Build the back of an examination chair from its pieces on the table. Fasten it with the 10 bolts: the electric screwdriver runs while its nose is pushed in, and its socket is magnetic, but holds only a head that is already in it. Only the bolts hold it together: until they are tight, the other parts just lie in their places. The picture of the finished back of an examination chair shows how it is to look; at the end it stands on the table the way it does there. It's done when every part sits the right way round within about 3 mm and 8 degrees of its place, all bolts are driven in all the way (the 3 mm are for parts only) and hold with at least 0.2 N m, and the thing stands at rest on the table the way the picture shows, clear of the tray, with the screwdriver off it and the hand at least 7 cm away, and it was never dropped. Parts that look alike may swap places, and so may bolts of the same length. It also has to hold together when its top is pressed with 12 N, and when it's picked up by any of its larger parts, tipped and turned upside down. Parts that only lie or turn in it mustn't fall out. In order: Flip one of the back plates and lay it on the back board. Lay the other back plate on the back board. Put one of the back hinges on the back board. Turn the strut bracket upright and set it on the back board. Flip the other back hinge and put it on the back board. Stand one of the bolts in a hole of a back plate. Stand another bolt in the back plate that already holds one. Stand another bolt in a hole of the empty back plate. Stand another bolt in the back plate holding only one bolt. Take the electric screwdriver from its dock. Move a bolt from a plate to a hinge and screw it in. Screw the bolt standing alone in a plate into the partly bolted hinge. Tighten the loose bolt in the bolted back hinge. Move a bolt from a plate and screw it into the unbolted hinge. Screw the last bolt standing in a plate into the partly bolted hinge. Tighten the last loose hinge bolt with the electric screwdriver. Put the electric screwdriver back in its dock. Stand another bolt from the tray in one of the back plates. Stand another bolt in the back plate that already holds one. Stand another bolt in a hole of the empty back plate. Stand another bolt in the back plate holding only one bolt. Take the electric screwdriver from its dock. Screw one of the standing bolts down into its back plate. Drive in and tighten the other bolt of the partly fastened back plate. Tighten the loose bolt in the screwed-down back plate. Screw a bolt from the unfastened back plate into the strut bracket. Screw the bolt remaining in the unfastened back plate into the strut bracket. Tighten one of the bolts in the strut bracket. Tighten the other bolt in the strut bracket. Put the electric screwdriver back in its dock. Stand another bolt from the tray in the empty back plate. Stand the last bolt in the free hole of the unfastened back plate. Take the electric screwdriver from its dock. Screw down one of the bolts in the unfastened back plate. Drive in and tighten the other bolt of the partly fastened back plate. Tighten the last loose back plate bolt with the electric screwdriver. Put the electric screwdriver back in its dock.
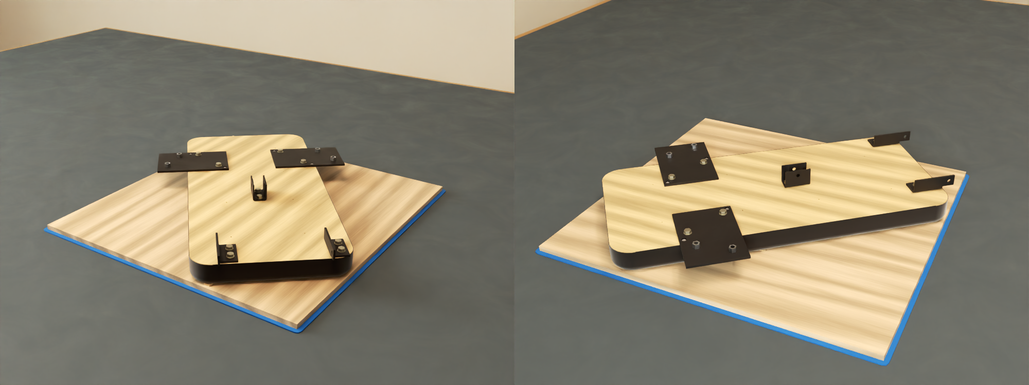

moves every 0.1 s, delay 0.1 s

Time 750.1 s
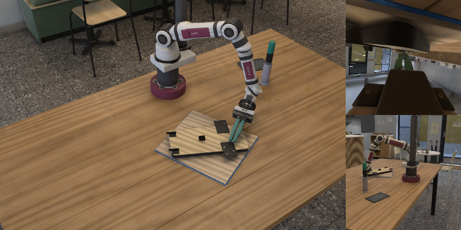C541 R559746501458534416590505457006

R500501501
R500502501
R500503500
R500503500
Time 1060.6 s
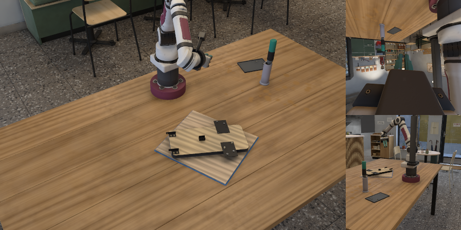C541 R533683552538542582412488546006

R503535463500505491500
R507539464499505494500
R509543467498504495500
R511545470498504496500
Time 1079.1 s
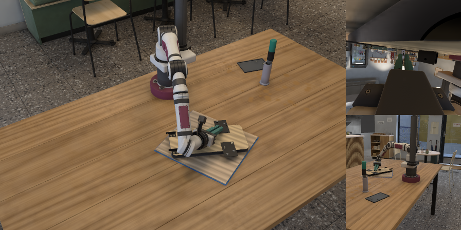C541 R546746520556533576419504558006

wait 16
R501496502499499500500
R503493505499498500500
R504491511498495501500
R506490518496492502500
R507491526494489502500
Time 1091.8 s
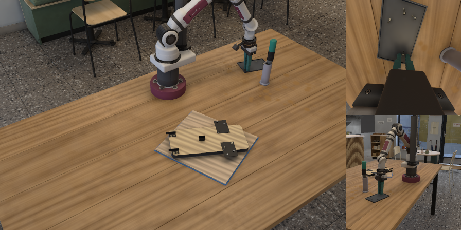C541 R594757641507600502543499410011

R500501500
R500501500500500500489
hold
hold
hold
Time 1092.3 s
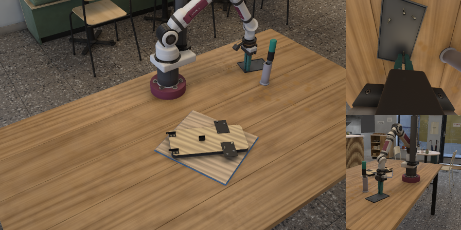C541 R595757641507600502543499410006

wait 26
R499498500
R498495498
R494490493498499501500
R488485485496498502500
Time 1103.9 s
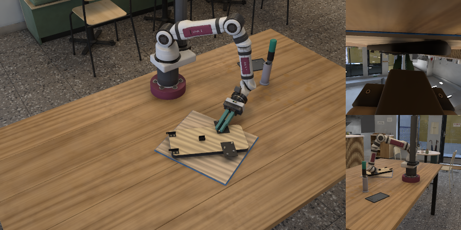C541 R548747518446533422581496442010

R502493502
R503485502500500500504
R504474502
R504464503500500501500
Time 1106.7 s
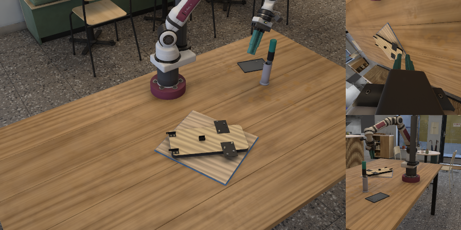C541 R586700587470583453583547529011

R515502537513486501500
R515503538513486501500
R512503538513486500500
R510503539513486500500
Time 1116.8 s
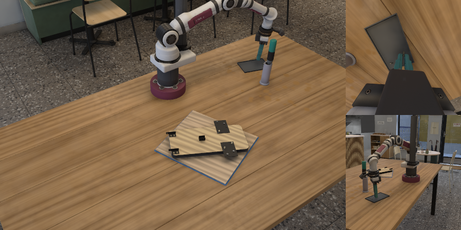C541 R614751661494600503517498599006

R487456486497502501500
R484452483496503502500
R483453478495504502500
R482457474495504502500
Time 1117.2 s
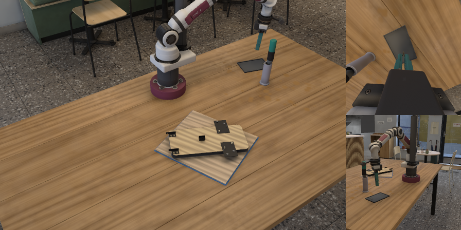C541 R609734655494600500520501598006

R480462470494506502500
R477465466492507503500
R478470463489509503500
R481476460487512502500
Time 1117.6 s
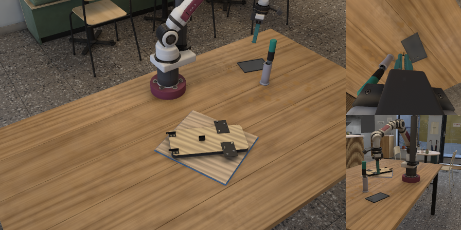C541 R599715640492599491530511595006

R485483460486513502500
R488489462486513502500
R491493463486513501500
R494494464486513500500
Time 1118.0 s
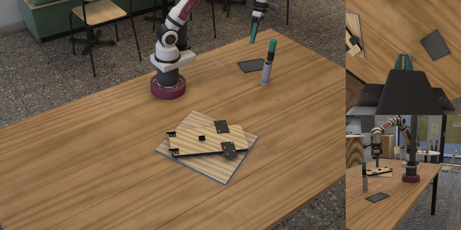C541 R593709623487596475547528584006

R495496464486513499500
R495499464486513499500
R495499463485512499500
R494497463485512498500
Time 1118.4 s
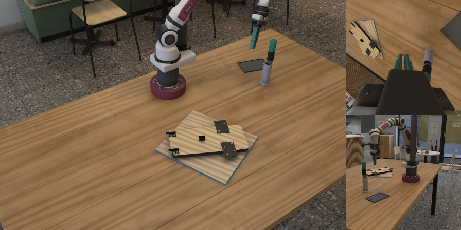C541 R591708608482590460562542566006

R491496463485511497500
R489496463485511497500
R487496463485511497500
R486497463484510496500
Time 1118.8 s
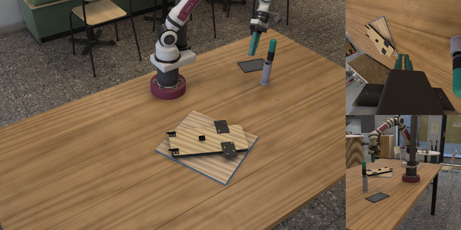C541 R588706593478582447572550548006

R485497462484509495500
R484497462484509495500
R483495463484509494500
R482493464484508494500
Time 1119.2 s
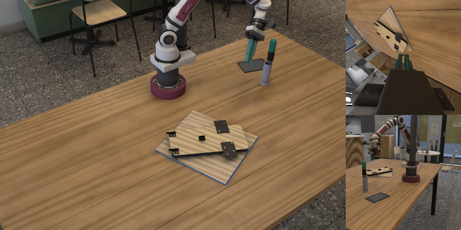C541 R581705577475570433581553525006

R481493464484507493500
R481494464484506492500
R481493465484505491500
R480492467485504491500
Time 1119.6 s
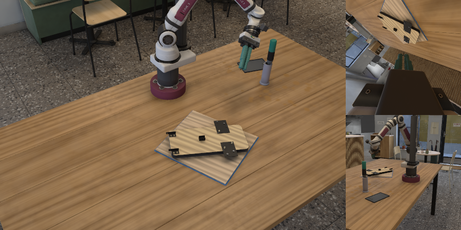C541 R572702559474554420589545502006

R479492468486503489500
R478493469486502488500
R479495470487501487500
R480497472488501486500
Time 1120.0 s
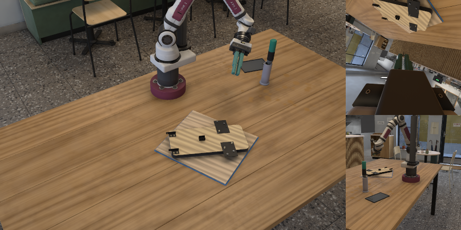C541 R563699547478543412595531492006

R485507473489500486500
R492521474491499486500
R498534477493498489500
R503544480496498492500
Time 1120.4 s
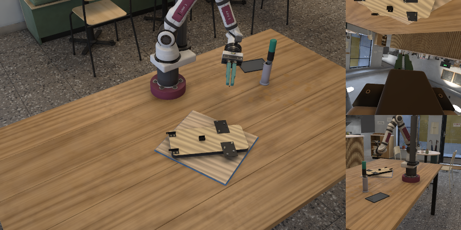C541 R556704534487531406599507488006

R505550485499498495500
R504552490501499496500
R500552493502499497500
R496550495503499498500
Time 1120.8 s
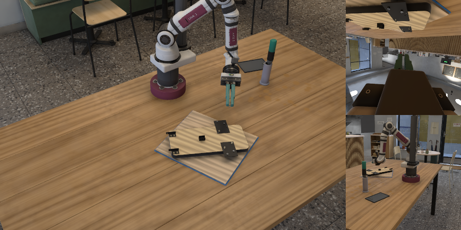C541 R557722528490529405599500489006

R496543497503499498500
R497534498503499498500
R499525499
R499516499
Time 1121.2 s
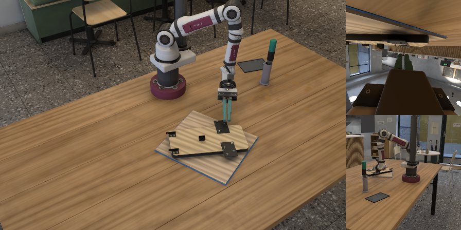C541 R556741526492532405600498490006

R500509499
R500503500501500500500
hold
hold
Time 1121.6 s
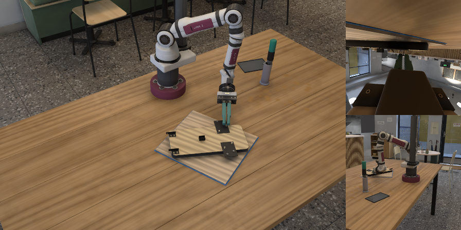C541 R556746526492533406600498491006

hold
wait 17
R501502499
R501504498
R501504499
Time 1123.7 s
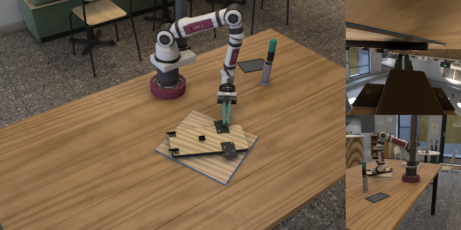C541 R556746525492533406600498490006

R501504500
hold
hold
hold
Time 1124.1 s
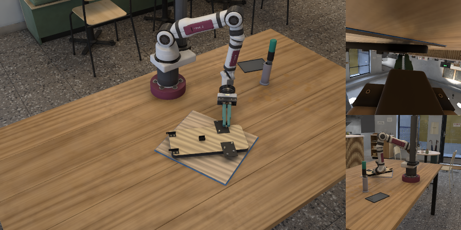C541 R556747525491533406599498490006

hold
hold
hold
hold
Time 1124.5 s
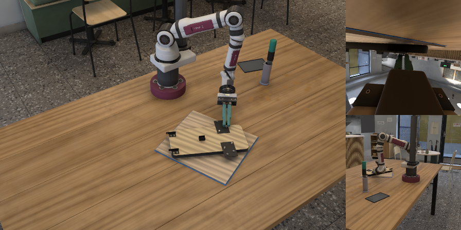C541 R556747525491533406599498490006

hold
hold
hold
hold
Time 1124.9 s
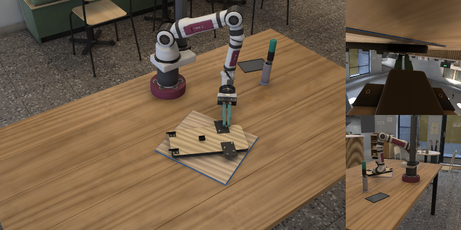C541 R556747525491533406599498490006

hold
hold
hold
hold
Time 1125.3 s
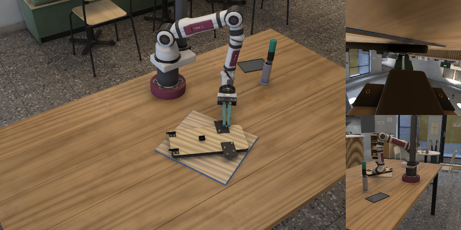C541 R556747525491533406599498490006

hold
hold
hold
hold
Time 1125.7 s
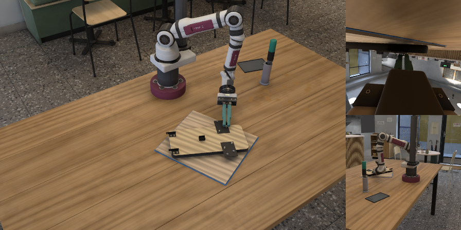C541 R556747525491533406599498490006

hold
hold
hold
hold
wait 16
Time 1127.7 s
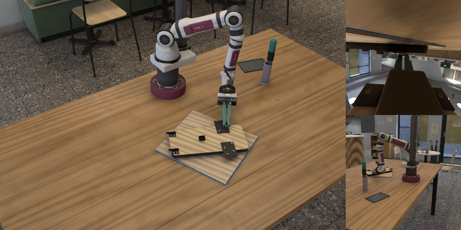C541 R556747525491533406599498490006

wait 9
R501501500500499500514
R501501500500499500504
hold
hold
hold
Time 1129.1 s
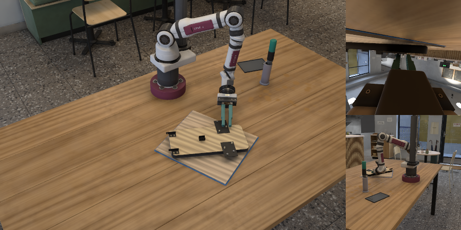C541 R556748525492533406600498491010

hold
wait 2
R500499500
R500495502
R499491503500501500500
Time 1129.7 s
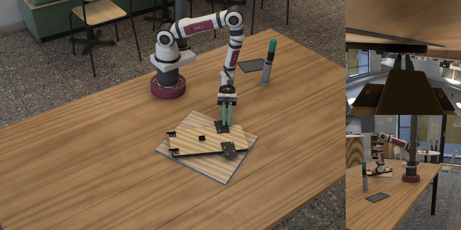C541 R556748525492533406600498491010

R494487503501504501500
R488484503502508503540
R481485505504511504540
R477489509505514505539
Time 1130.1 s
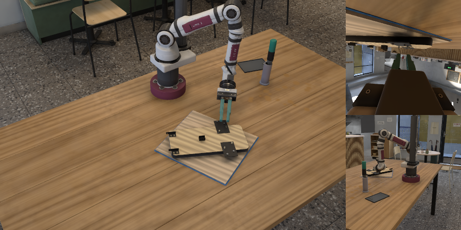C541 R553741527484535408599501483023

R475494514507516505500
R476498517509517504500
R478500521510516502500
R481501524511515501500
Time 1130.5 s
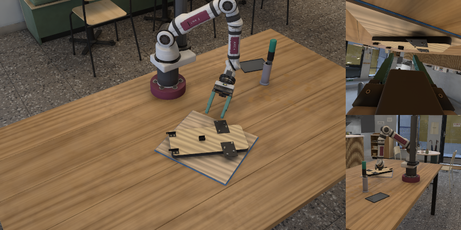C541 R543739532464542417593509465055

R485502526512515500500
R489503528513514499500
R492502530514513498500
R495501532514513497500
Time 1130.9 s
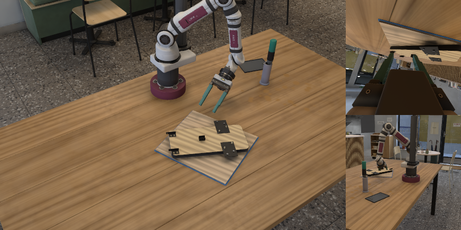C541 R536740544448557437583517447055

R500502533514512495500
R504504533515511494500
R508503534515510493500
R511503535515509492500
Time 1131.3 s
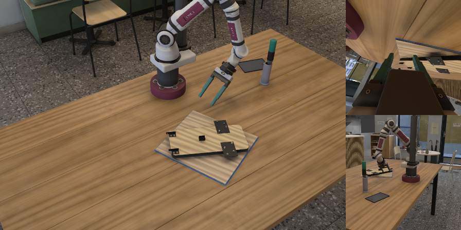C541 R537741558444572459575523438055

R515504535515508491500
R517505534515508490500
R521504532514508488500
R524502531514507487500
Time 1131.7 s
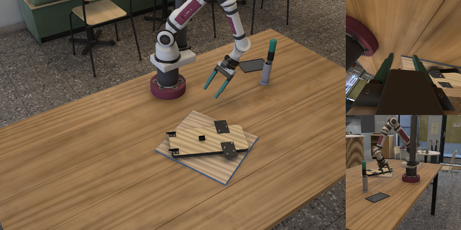C541 R543742573452586482571526435055

R526499530514506487500
R527497528513506487500
R530495527512507486500
R534493526511507485500
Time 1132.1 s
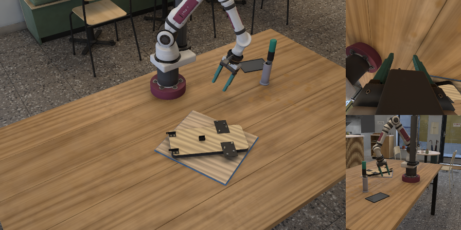C541 R554742585469595502570524433055

R536491524510506484500
R536489522509506484500
R536487519509506484500
R538483515508506483500
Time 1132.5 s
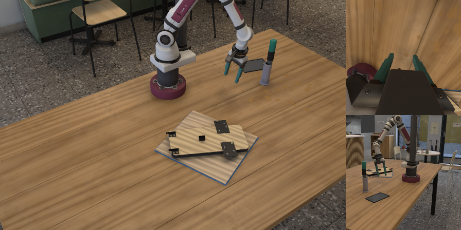C541 R569738595492598517569517429055

R538480512507506483500
R538478511507506483500
R538476509506507483500
R538475507505507484500
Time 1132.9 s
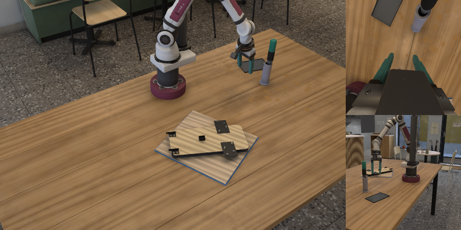C541 R583730600515596525566509425055

R535478506504506486500
R531483506503505488500
R524490506502503492500
R517496506501501495500
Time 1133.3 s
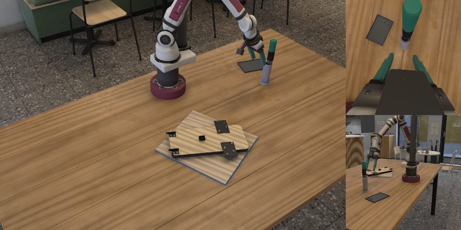C541 R599721603538588528560500420055

R509500504
hold
R501499500
hold
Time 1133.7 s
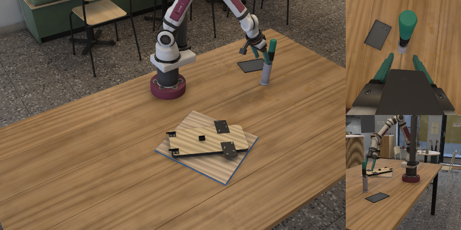C541 R602721604540587528559498419055

hold
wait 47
R502501501
R504503503
R507504506
